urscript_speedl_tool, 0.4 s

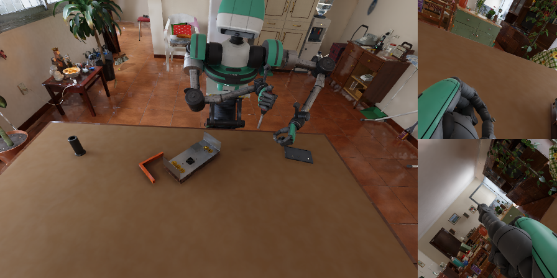R 322 386 666, 61 -8 -78, -79 -14 -60, 0, tips 66 94 80, 21 36 68, 5 32 57, -11 29 53, -28 35 67. L 376 637 710, -88 46 -12, -11 5 99, 0, tips 18 -39 106, 19 -52 108, 7 -43 71, -9 -41 63, -21 -39 57. Base. Camera 1515, 5 68 74, 100 -7 0

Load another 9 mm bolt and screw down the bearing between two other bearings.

speedl(in_tool([0.000, 0.000, 0.000, 0.00, 0.00, 0.00]), a=5) # right
rq_move(255) # right
set_thumb([0.000, 0.000, 0.000]) # right
set_index([0.000, 0.000, 0.000]) # right
set_middle([0.000, 0.000, 0.000]) # right
set_ring([0.000, 0.000, 0.000]) # right
set_little([0.000, 0.000, 0.000]) # right
speedl(in_tool([0.027, 0.004, 0.034, 0.38, 0.27, -0.13]), a=5) # left
rq_move(255) # left
set_thumb([0.000, 0.000, 0.000]) # left
set_index([0.000, 0.000, 0.000]) # left
set_middle([0.000, 0.000, 0.000]) # left
set_ring([0.000, 0.000, 0.000]) # left
set_little([0.000, 0.000, 0.000]) # left
set_base([0.000, 0.000, 0.000])
